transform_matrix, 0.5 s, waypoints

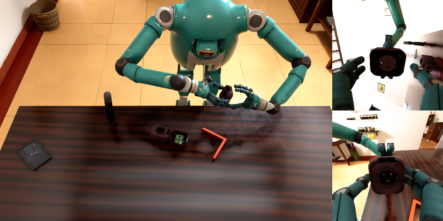R 457 55 974, 0 94 -34, 100 1 1, 69, tips 0 -44 146, 12 43 146, -12 43 146. L 456 89 963, 1 -94 33, 0 -33 -94, 101, tips 0 60 146, 12 -58 147, -12 -58 147. Base. Camera 1345 -216 1935, -64 0 -77, -1 100 1
right matrix: -0.010 1.000 -0.005 0.457 0.335 0.007 0.942 0.055 0.942 0.007 -0.335 0.974; gripper: 0.069; thumb: 0.000 -0.044 0.146; index: 0.012 0.043 0.146; middle: -0.012 0.043 0.146
left matrix: -1.000 0.002 0.013 0.456 -0.013 -0.334 -0.942 0.089 0.002 -0.943 0.334 0.963; gripper: 0.101; thumb: 0.000 0.060 0.146; index: 0.012 -0.058 0.147; middle: -0.012 -0.058 0.147
base: 0.000 0.000 0.000

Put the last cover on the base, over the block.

right matrix: 0.034 0.999 -0.003 0.477 0.512 -0.015 0.859 0.020 0.858 -0.031 -0.512 0.961; gripper: 0.055; thumb: 0.000 -0.036 0.145; index: 0.012 0.037 0.147; middle: -0.012 0.037 0.146
left matrix: -0.993 0.117 0.006 0.453 0.006 0.099 -0.995 0.135 -0.117 -0.988 -0.099 0.946; gripper: 0.102; index: 0.012 -0.059 0.147
